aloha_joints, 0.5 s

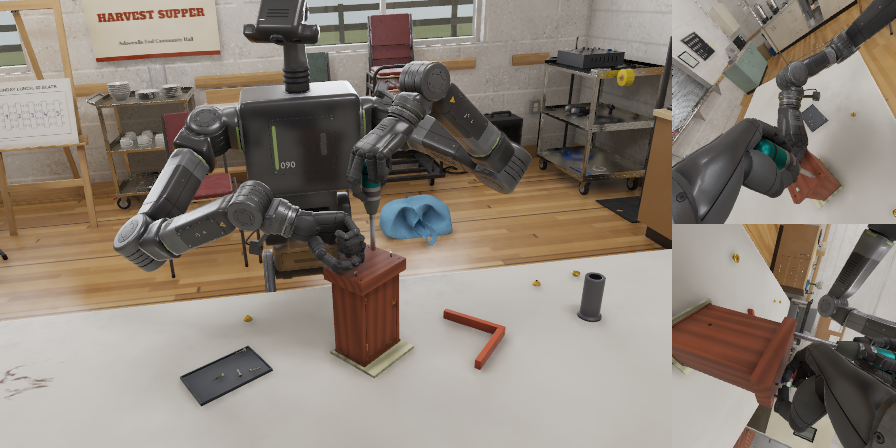R joints 58 27 -52 106 79 -50 -88, 500 54 202, 71 49 -50, -57 82 -1, 0, tips 17 37 107, 19 57 108, 6 43 74, -10 40 66, -21 39 59. L joints 76 38 -37 115 89 -93 7, 416 101 315, 2 -6 -100, -45 89 -6, 23, tips 22 -31 123, 24 -67 124, 6 -71 125, -10 -43 56, -22 -42 51. Torso joints 249. Base. Camera 1332 -71 654, -91 10 -40, 13 99 -5
[1.327, 0.663, -0.651, 2.010, 1.545, -1.622, 0.115, 0.24, 0.022, -0.031, 0.123, 0.024, -0.067, 0.124, 0.006, -0.071, 0.125, -0.010, -0.043, 0.056, -0.022, -0.042, 0.051, 1.006, 0.479, -0.903, 1.857, 1.374, -0.880, -1.540, 0.00, 0.017, 0.037, 0.107, 0.019, 0.057, 0.108, 0.006, 0.043, 0.074, -0.010, 0.040, 0.066, -0.021, 0.039, 0.059, 0.249, 0.000, 0.000, 0.000]

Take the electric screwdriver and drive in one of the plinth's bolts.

[1.329, 0.662, -0.649, 2.007, 1.548, -1.622, 0.112, 0.08, 0.009, -0.054, 0.113, 0.023, -0.057, 0.122, 0.006, -0.058, 0.121, -0.011, -0.043, 0.056, -0.021, -0.041, 0.052, 1.007, 0.479, -0.903, 1.856, 1.374, -0.880, -1.541, 0.00, 0.017, 0.037, 0.106, 0.018, 0.057, 0.108, 0.006, 0.043, 0.074, -0.010, 0.040, 0.066, -0.021, 0.039, 0.060, 0.249, 0.000, 0.000, 0.000]
